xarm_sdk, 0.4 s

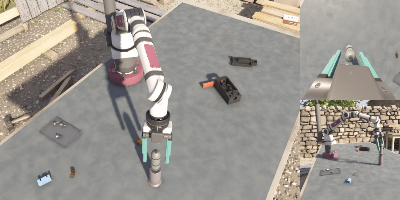R 32 -590 152, -7 -25 -97, -97 26 0, 58. Camera -66 -1007 880, 13 67 -73, 98 -18 0
arm.set_servo_cartesian([32.0, -590.2, 151.5, 179.9, -14.9, -104.8])
arm.set_gripper_position(620)

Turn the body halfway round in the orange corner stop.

arm.set_servo_cartesian([55.8, -560.4, 199.7, 179.8, -13.3, -103.8])
